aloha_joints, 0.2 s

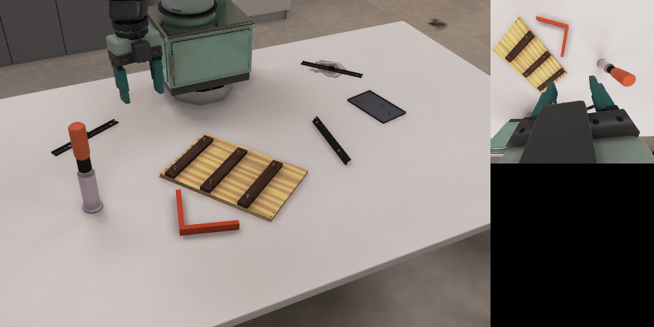R joints 46 27 16 105 -3 43 -38, 413 -281 286, 13 2 -99, 14 -99 0, 64. Camera 1382 -508 884, -70 34 -63, 42 91 2
[0.798, 0.463, 0.272, 1.839, -0.047, 0.756, -0.664, 0.68]

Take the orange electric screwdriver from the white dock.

[0.823, 0.528, 0.214, 1.708, -0.068, 0.858, -0.647, 0.68]
